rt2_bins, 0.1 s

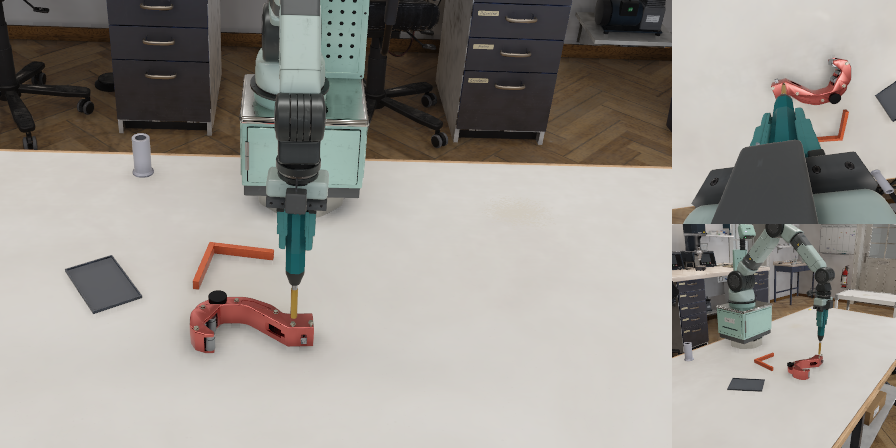R 500 -17 229, 1 0 -100, -7 -100 0, 32. Camera 1730 -39 1091, -83 6 -56, 4 100 5

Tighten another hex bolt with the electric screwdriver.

0 128 128 127 128 128 128 255
